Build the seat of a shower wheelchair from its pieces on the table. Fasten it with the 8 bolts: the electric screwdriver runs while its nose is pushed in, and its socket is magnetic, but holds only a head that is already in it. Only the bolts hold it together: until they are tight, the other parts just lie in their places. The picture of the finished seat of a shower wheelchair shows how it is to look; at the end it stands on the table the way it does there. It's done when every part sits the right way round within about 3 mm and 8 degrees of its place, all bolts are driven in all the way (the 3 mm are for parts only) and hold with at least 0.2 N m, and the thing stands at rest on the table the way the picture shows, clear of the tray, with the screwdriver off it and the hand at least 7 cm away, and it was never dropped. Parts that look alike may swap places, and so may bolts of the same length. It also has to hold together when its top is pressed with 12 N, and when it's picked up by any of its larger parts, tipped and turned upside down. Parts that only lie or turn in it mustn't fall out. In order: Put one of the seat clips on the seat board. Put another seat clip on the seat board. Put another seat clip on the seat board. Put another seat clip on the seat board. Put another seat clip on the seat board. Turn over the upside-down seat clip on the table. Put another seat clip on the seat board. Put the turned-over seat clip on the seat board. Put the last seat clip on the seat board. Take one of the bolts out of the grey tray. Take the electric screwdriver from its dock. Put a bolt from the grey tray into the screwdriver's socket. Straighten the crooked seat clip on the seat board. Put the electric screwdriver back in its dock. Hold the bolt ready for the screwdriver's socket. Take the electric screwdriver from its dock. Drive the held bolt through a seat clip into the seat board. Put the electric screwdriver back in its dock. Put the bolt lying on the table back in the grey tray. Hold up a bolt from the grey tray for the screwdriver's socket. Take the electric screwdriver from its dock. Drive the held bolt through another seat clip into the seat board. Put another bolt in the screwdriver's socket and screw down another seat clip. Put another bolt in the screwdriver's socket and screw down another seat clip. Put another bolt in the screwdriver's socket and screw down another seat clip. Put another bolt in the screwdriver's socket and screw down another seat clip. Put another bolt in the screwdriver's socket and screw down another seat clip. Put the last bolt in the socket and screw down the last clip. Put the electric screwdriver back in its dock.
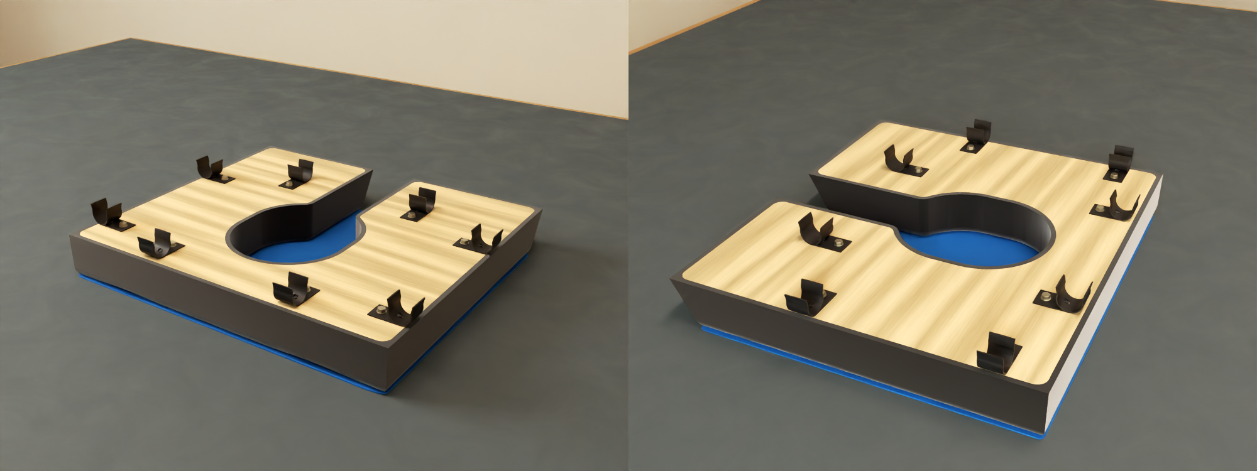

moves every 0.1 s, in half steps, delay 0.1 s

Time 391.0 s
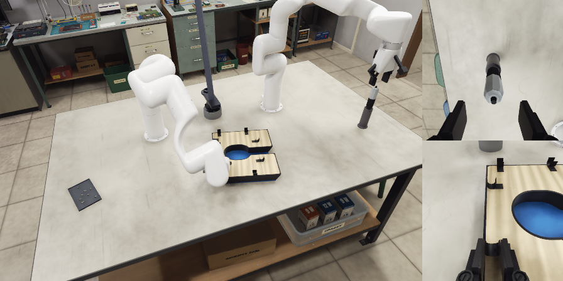C540 R491716473499556583600500501019e442620491 L677669542500600500405500468062e582592589

hold
hold
hold
hold
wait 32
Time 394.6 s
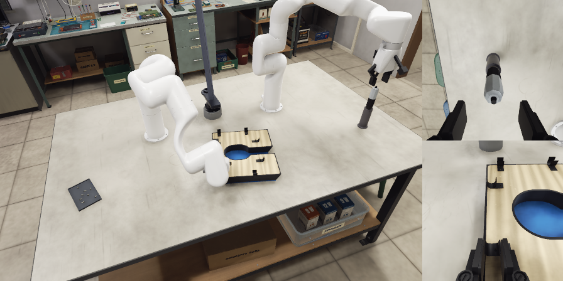C540 R491716473499556583600500501019e442620491 L677669542500600500405500468062e582592589

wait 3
R504504503500500500514
R504504503500500500509
hold
hold
R499496496
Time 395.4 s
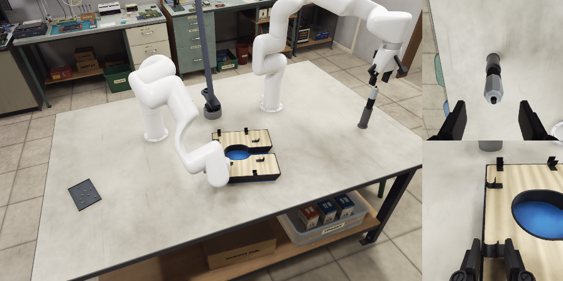C540 R491717474499556583600500502028e442621491 L677669542500600500405500468062e582592589

R499480496
R493462493498506500500
R477446489494518499500
R454448486490534501481
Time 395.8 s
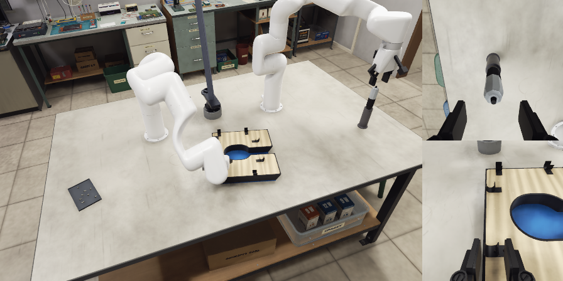C540 R490710472503557582600500496028e439616494 L677669542500600500405500468062e582592589

R430464480486554502500
R416480482485566504500
R404488481485572506500
R405486483483574508500
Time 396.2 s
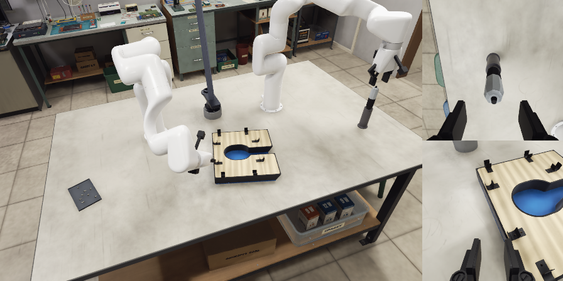C540 R474705469533565568589501455028e425601508 L677669542500600500405500468062e582592589

R409490484482572512500
R409498486486572514500
R407500485488570515500
R405502485490572517500
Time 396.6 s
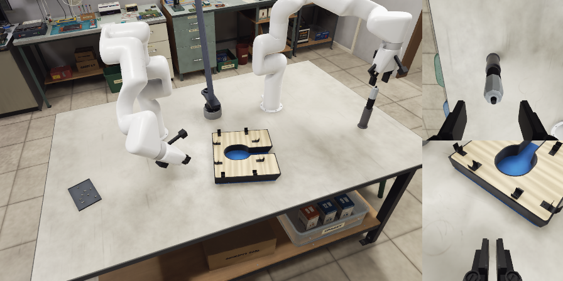C540 R455704465554575538556501417008e416592527 L677669542500600500405500468062e582592589

R407500483490572517500
R412498482494570517500
R408498477495572520500
R408498475499572520500
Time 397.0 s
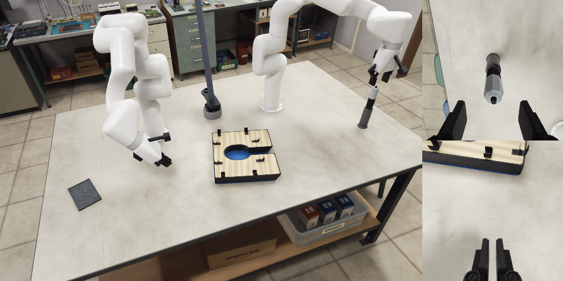C540 R436704461555583505508501400008e411590544 L677669542500600500405500468062e582592589

R405500475501572520500
R403500475503572521500
R406500481505570521500
R403498485507572519500
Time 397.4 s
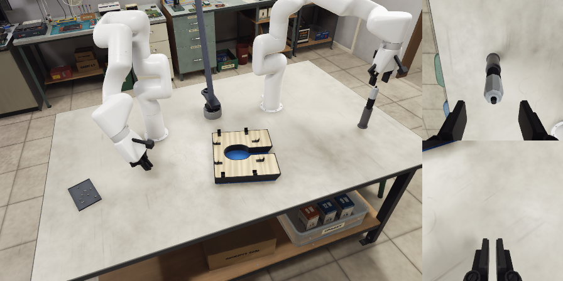C540 R416704457540590483458501409008e411591554 L677669542500600500405500468062e582592589

R407500485510570517500
R409502484512570516500
R407502483514570514500
R405500483515570512500
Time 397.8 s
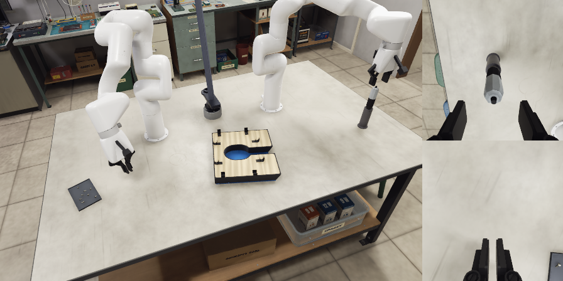C540 R397704454519595475419501442008e414591553 L677669542500600500405500468062e582592589

R405500485517570510500
R405500483519570509500
R405498485520570505500
R403500487520572503500
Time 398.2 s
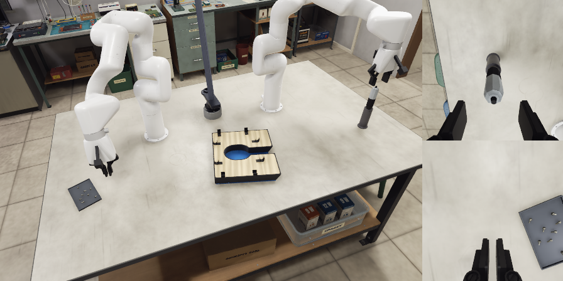C540 R378704452503598482401501487008e413590544 L677669542500600500405500468062e582592589

R401498487520572501500
R407498487520570499500
R415498490516564498500
R426498492515556496500
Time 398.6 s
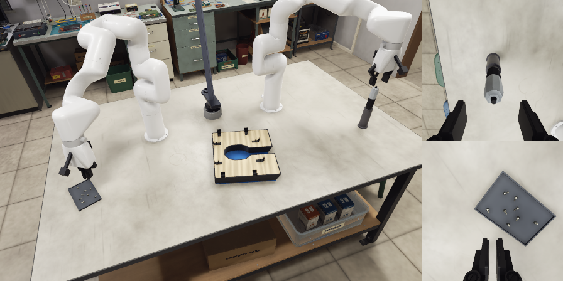C540 R358703449498600495407500537008e407592532 L677669542500600500405500468062e582592589

R450502495511538495500
R468500496506524499500
R486502500502512500500
R496498497500504500500
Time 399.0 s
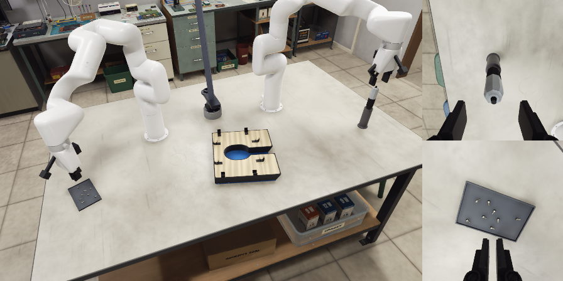C540 R351704449500600501416500555008e403593527 L677669542500600500405500468062e582592589

hold
R500500500
hold
hold
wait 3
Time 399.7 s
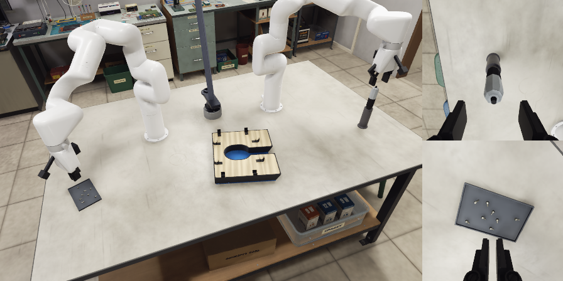C540 R351704449500600501416500555008e403593527 L677669542500600500405500468062e582592589

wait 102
R498504502502492498500
R495508505505480497500
R490516515509462495500
R483520520513444496500
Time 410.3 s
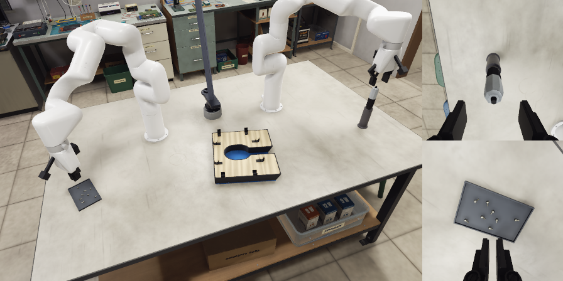C540 R350705450502600503411500547008e401594525 L677669542500600500405500468062e582592589

R479524523519432496500
R475528523521424497500
R475530523522422499500
R473530523522422503500
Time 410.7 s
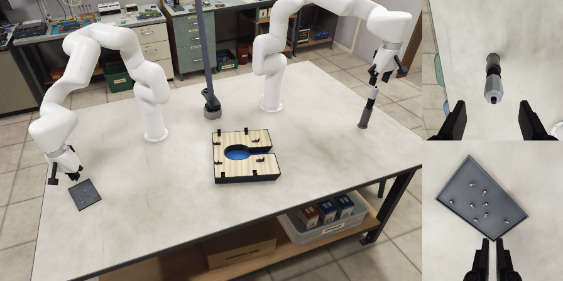C540 R345711455499598518400500492008e398596520 L677669542500600500405500468062e582592589

R475528521522424505500
R475528519519424509500
R477534517517432510500
R482540512513442510500
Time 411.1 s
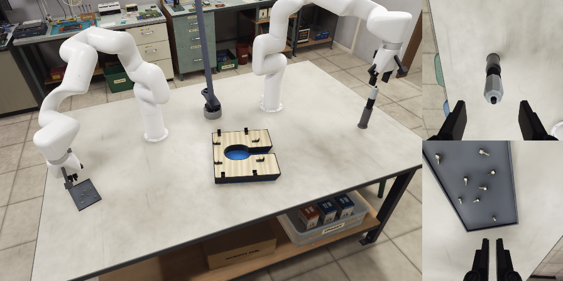C540 R340716459484595526415500447008e396598517 L677669542500600500405500468062e582592589

R489540509509464507500
R498532502
R500518500500498502500
hold
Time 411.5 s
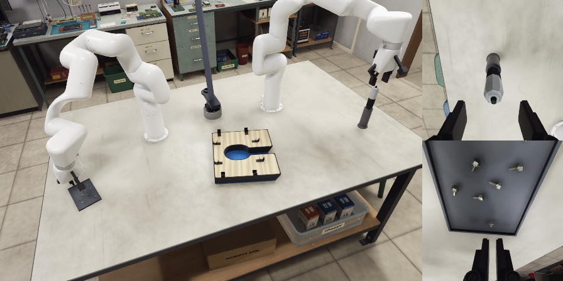C540 R338723460475593527428501430008e395599514 L677669542500600500405500468062e582592589

hold
R500500500
hold
hold
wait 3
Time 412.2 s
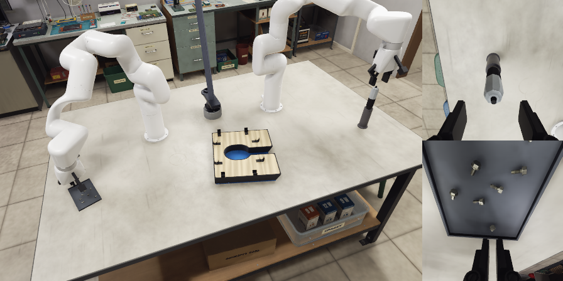C540 R338723460475593526428500430008e395599514 L677669542500600500405500468062e582592589

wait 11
R500502500500502500500
R500506500500504500500
R500510500500506500500
R500510500500506500500
R500510500
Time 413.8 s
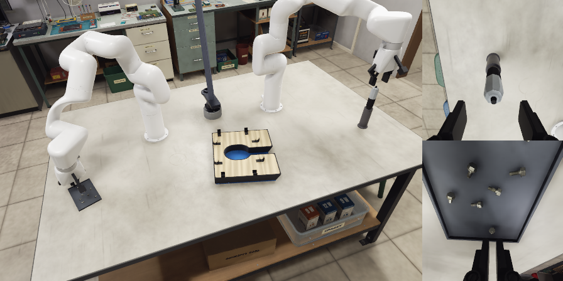C540 R338725460476593527426500433008e394600513 L677669542500600500405500468062e582592589

R500510500
R502508502
R502506502
R502504500
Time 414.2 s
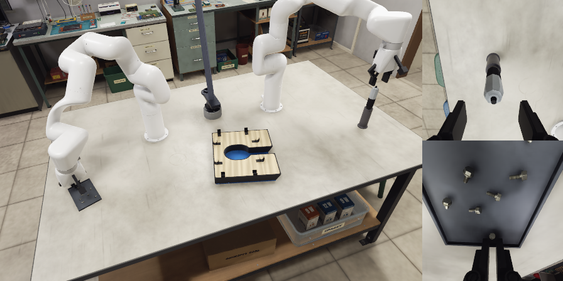C540 R338727460476593527425500433008e394601512 L677669542500600500405500468062e582592589

R500506498
hold
hold
hold
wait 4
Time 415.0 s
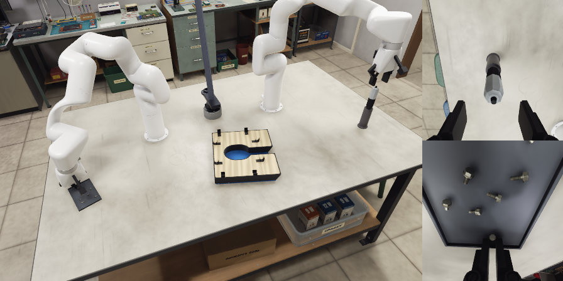C540 R338727460476593527425500433008e394601512 L677669542500600500405500468062e582592589

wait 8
R500504500500500500495
hold
hold
R502504500500500500495
hold
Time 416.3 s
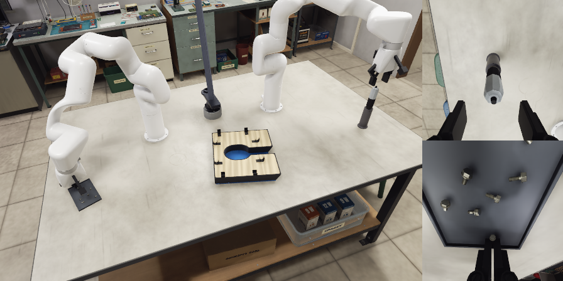C540 R338727460476593527425500434002e394601512 L677669542500600500405500468062e582592589

hold
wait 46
L500500500500500500488
L500502500500504500500
L500508500500508500500
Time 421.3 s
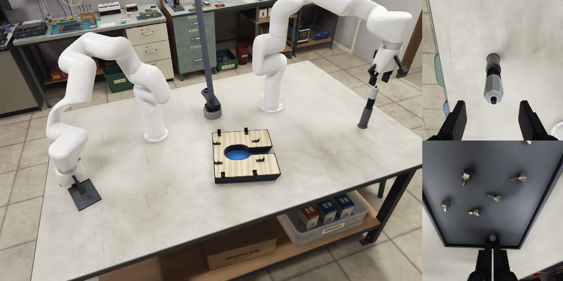C540 R338727460476593527425500434002e394601512 L677669542500600500405500468062e582592589

L498518500500518500500
L496526501500528500500
L496534499500532500500
L499542496500528500496
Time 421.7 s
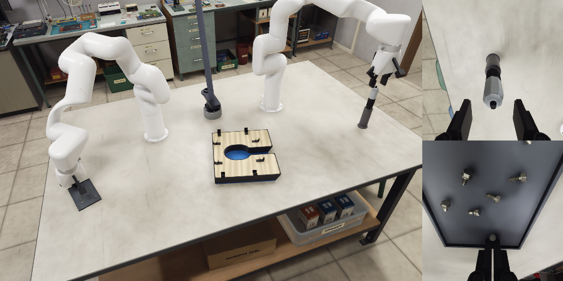C540 R338727460476593527425500434002e394601512 L677673542500600500402500483050e583592588

L499548496500522500500
L500550502500512500500
L501548506
L500542502
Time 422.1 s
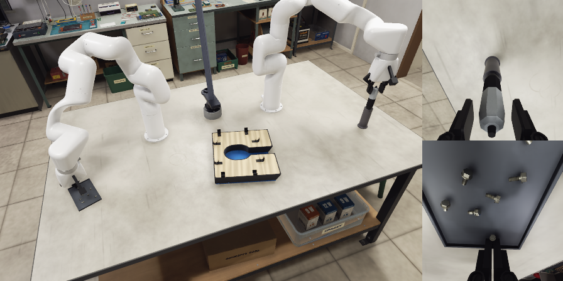C540 R338727460476593527425500434002e394601512 L677682542500600500400500496046e584592585

L500526500
L500512500
hold
L500500500500500500460
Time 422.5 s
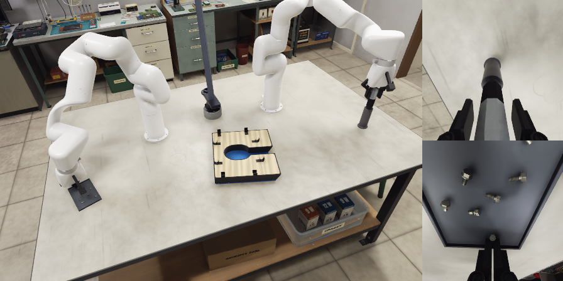C540 R338727460476593527425500434002e394601512 L677687542500600500400500496046e584593584

L500500500500500500460
L500498500500500500460
hold
L500500500500500500463
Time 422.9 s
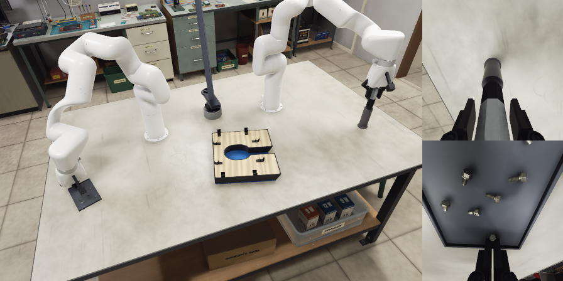C540 R338727460476593527425500434002e394601512 L677687542500600500400500496033e584593584

hold
hold
hold
hold
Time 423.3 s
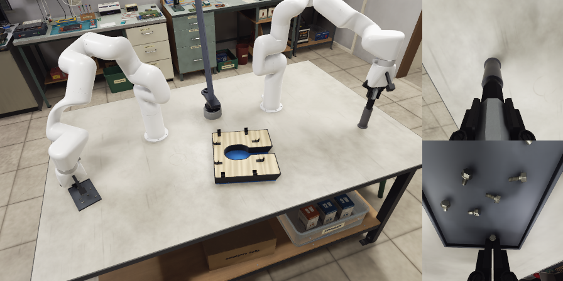C540 R338727460476593527425500434002e394601512 L677687542500600500400500496029e584593584

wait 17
R502502502 L500498500
R504490503 L500490500
R510476501498498498500 L500478502
R532458500495490495500 L500462500
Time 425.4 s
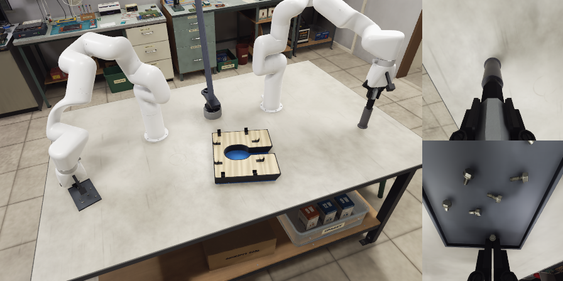C540 R339726460476593527425500433002e395600513 L677686542500600500400500496029e584592585

R562450506493482491500 L502448498
R585452512491474491500 L502440498
R595456511489472488500 L500434500
R603468512490472486500 L502432500
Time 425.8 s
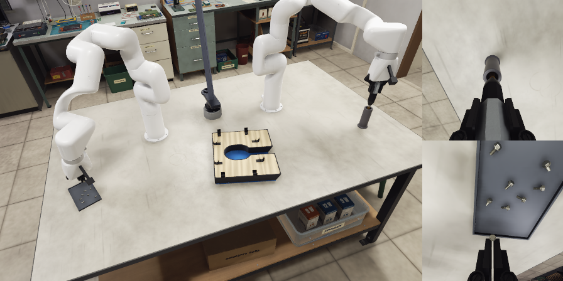C540 R352716461478596518435500424002e404593527 L677676542500600500400500495029e583592589

R605480514492474485500 L504430499
R607486517494474485500 L502430498
R609486515492472485500 L497428495
R611494513492472485500 L473440488502498502500
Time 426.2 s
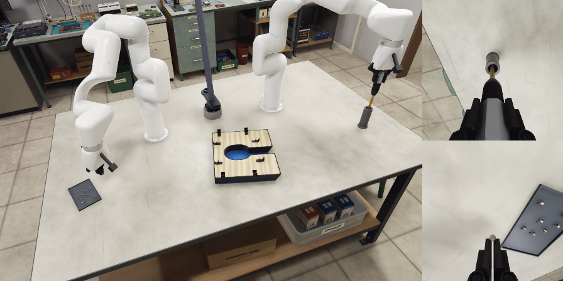C540 R373712464485598509451500413002e413591541 L677662542500600500400500495029e582591591

R612500511494472485500 L444454478503496506500
R608502509496474483500e523502541 L417472469507492509500
R610496507494472483500 L402482464507490511500
R608496511496472483500 L390492463506490513500
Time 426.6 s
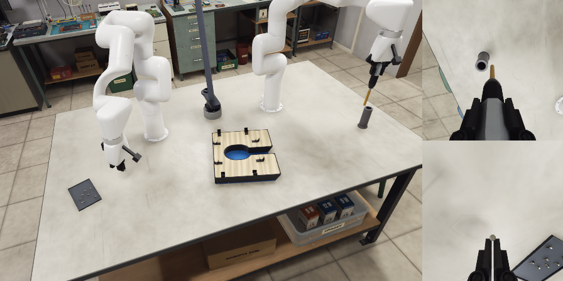C540 R396711466494600502469500405002e418591551 L665654538496600502400496491029e579591597

R608496511496472483500 L389494467506490513500e491502539
R605496514498474482500 L393498469506490513500
R607496517498474482500 L395498468506490513500
R610494519498472482500 L395498468506488513500
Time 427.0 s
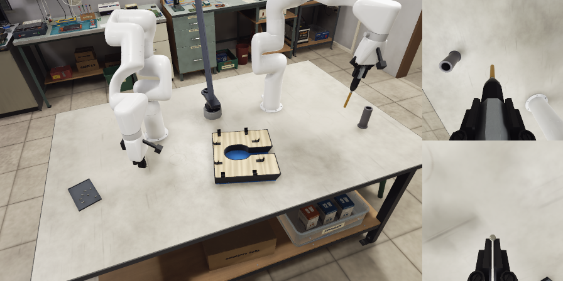C540 R418710469505600500488500401002e417592558 L643653531487599506402488484029e577591604

R612492519500472482500 L394498465506488513500
R603488518500476484500 L396500464506488513500
R589490516502480486500 L392502461504490513500
R561492510501484490500 L394502461504490513500
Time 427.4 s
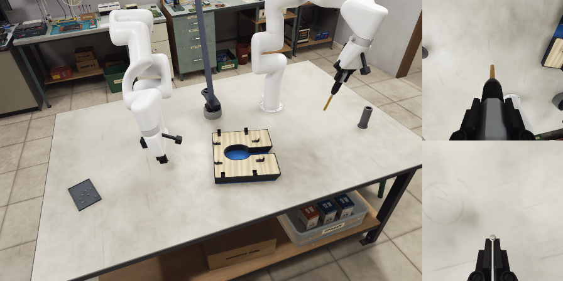C540 R439709473515599501507500400002e415592560 L621653524478597509405481475029e575591606

R539496507501490492500 L390498461504488513500
R518498504 L390496463504488513500
R506498501500498498500 L390496463504488515500
L394496465504486515500
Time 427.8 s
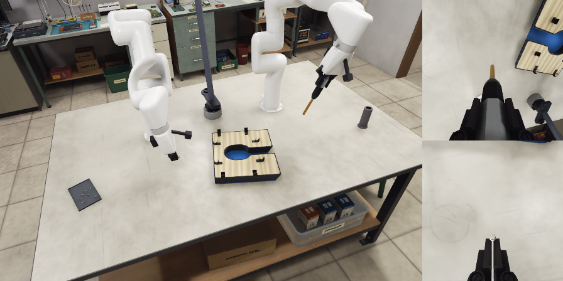C540 R446708474519598503513500401002e414592560 L599653516469595510409474467029e574591606

L395498468504488515500
L394498465502488512500
L396500464502486512500
L392502461502486512500
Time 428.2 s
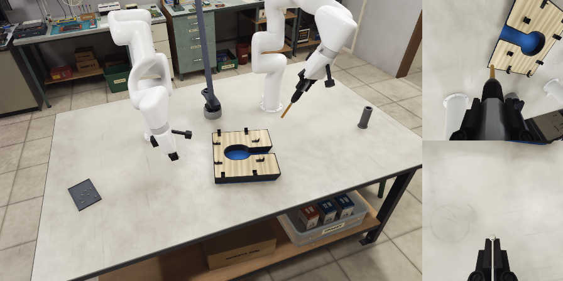C540 R446708474519598503513500401002e414592560 L577653509460591509415467458029e574591605

L394502463502486514500
L390500463502488514500
L396500464502486512500
L394502459502486512500
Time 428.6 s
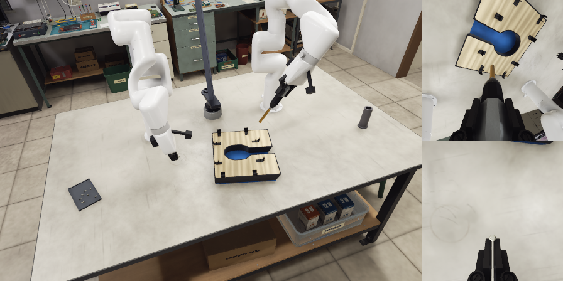C540 R446708474519598503513500401002e414592560 L555654502451587507423461449029e573591602

L401508458500486514500
L399512458500486514500
L400512460500486514500
L396512462500486514500
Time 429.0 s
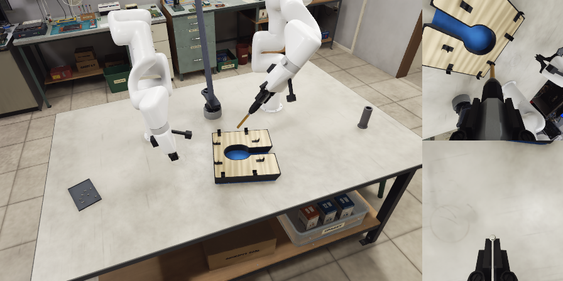C540 R446708474519598503513500401002e414592560 L534655494443582503432455442029e571590597

L398516462500484514500
L398522464500484514500
L403534469500484512500
L405540469498484512500
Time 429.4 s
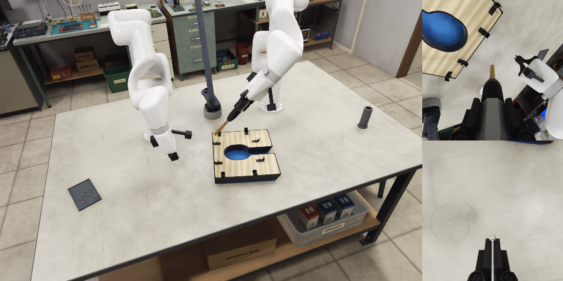C540 R446708474519598503513500401002e414592560 L510660486435576498444450434029e569591590

L405544471498484512500
L413542472498488512500
L423540473499490508500
L446530481497494504500
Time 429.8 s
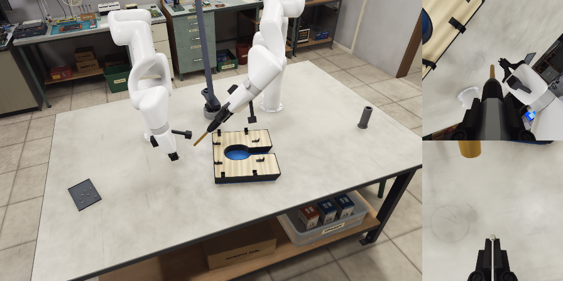C540 R446708474519598503513500401002e414592560 L494668481430571493453447430029e565592581

L467522491
L491510495498498502500
L498502498
hold
